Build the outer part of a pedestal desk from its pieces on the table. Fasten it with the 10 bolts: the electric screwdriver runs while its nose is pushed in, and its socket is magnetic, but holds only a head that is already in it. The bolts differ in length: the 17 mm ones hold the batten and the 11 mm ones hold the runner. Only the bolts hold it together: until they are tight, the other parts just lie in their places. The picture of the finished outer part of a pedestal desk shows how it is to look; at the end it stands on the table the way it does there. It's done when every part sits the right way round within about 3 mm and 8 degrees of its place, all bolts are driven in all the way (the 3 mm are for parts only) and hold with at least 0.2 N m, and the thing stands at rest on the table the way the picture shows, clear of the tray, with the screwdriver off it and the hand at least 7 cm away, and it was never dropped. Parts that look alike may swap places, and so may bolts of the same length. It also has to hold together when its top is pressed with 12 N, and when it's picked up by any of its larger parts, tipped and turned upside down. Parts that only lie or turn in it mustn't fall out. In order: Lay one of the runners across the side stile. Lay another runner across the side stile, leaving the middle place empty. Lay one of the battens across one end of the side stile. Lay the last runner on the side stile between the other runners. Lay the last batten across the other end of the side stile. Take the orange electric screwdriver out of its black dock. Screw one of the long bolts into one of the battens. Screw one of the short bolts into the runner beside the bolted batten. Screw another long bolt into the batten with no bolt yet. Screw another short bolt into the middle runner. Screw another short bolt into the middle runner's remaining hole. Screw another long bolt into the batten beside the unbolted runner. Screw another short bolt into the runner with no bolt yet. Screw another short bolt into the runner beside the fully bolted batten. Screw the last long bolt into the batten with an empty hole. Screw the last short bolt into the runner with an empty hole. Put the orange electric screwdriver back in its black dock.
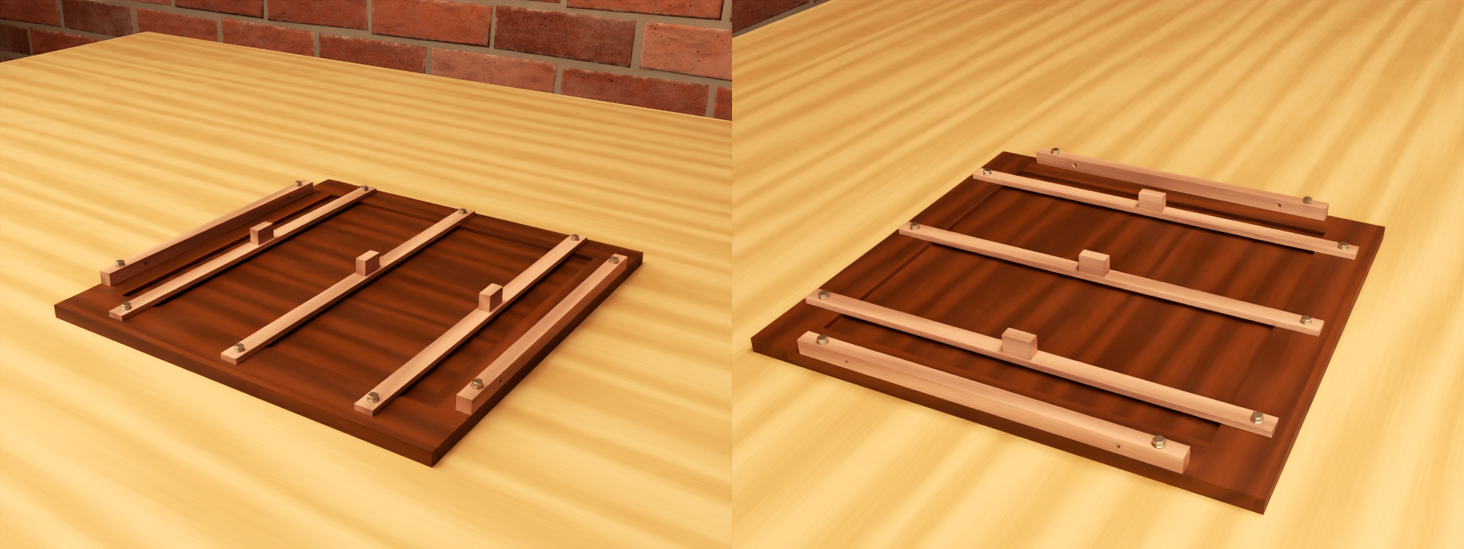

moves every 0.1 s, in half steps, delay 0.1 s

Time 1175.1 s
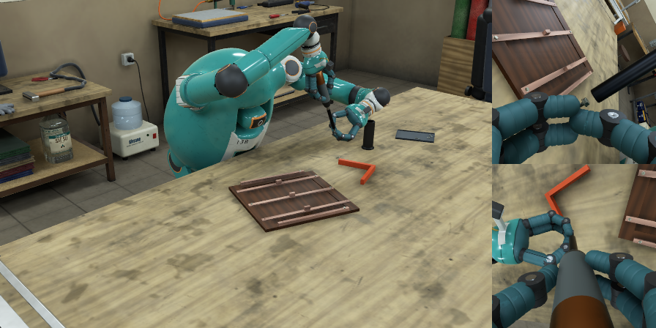C524 R558629678531594515424534445020t500481645i512517646m488519647e486604628 L569667687424537446441427534000t500505629i512496631m488496631e608667790

L500496497
hold
L500500497
hold
L500498500
L502496504
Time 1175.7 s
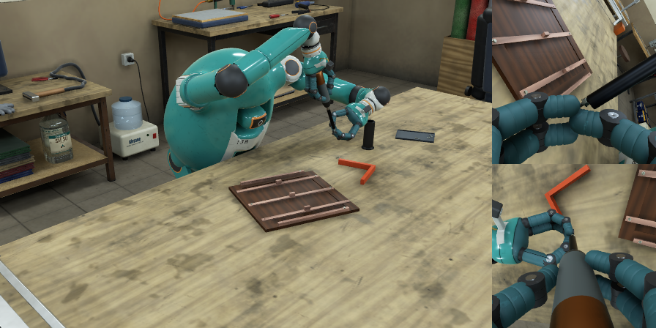C524 R558629678531594515424534445020t500481645i512517646m488519647e486604628 L569666686424537446441427534000t500505629i512496631m488496631e608667789

L501496506
L496498505
L494500501
L495500496
hold
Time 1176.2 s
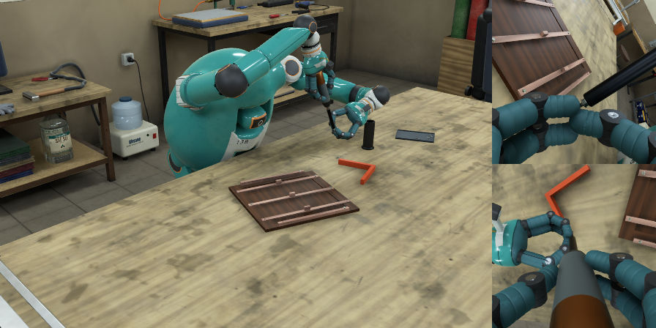C524 R558629678531594515424534445020t500481645i512517646m488519647e486604628 L569665687424537446441427534000t500505629i512496631m488496631e608667790

L502498497
hold
L502500501
hold
hold
